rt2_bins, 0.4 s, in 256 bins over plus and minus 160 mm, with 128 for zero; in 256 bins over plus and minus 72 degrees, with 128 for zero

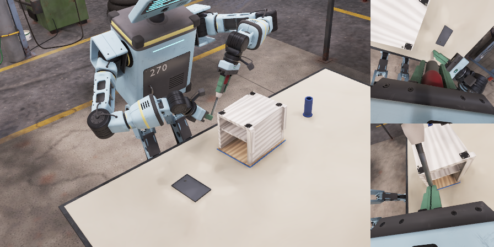R 437 -28 242, 0 73 -69, 100 0 0, 1. L 440 43 350, -2 -47 -88, 35 -83 43, 36. Base. Camera 1652 -916 1272, -69 44 -57, 59 80 -10

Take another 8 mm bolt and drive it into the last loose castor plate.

0 128 127 128 128 128 128 228 128 129 130 128 128 128 195 128 128 128
